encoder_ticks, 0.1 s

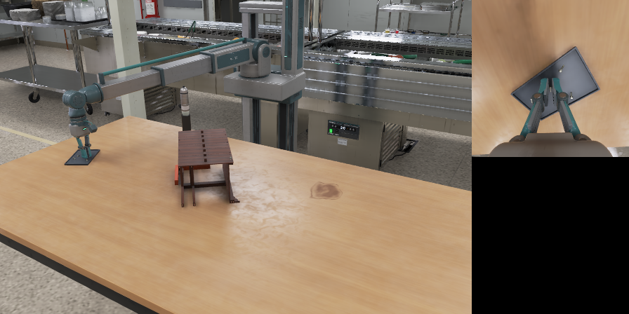R joints 14 88 268 268 5 -89 81, 1018 -218 19, 1 9 -100, 100 -9 0, 6. Torso joints 555. Base. Camera 2161 1266 763, -76 -50 -40, -54 84 -3
2206,3046,268,268,2109,1041,2971,6,555,0,0,2048

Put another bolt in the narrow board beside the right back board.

2206,3050,267,267,2109,1037,2971,0,555,0,0,2048
